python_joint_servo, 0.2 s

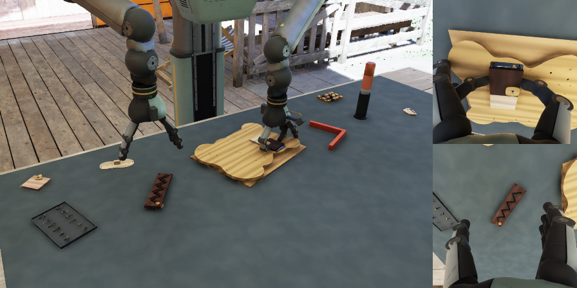R joints 93 67 -107 90 -76 1 23, 499 -475 133, 0 0 -100, 0 100 0, 126, tips 0 -75 145, 23 74 147, 0 74 147, -23 74 147. L joints 86 -10 -122 66 -61 9 -84, 511 -67 22, -3 3 -100, 29 -96 -4, 49, tips 0 34 129, 23 -93 137, 0 -33 132, -23 -91 138. Torso joints 757. Base. Camera 1342 -773 644, -75 44 -50, 51 86 0
right.servo_j([1.631, 1.177, -1.865, 1.573, -1.332, 0.022, 0.395])
right.gripper.move(0.126)
right.move_thumb(0.000, -0.075, 0.145)
right.move_index(0.023, 0.074, 0.147)
right.move_middle(0.000, 0.074, 0.147)
right.move_ring(-0.023, 0.074, 0.147)
left.servo_j([1.498, -0.172, -2.135, 1.149, -1.072, 0.164, -1.472])
left.gripper.move(0.049)
left.move_thumb(0.000, 0.034, 0.129)
left.move_index(0.023, -0.093, 0.137)
left.move_middle(0.000, -0.033, 0.132)
left.move_ring(-0.023, -0.091, 0.138)
torso.move(0.757)
base.move(0.000, 0.000, 0.000)

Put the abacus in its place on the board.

left.servo_j([1.509, -0.164, -2.128, 1.163, -1.075, 0.165, -1.469])
left.gripper.move(0.050)
left.move_thumb(0.000, 0.035, 0.129)
left.move_index(0.023, -0.094, 0.136)
left.move_middle(0.000, -0.033, 0.131)
left.move_ring(-0.023, -0.094, 0.136)
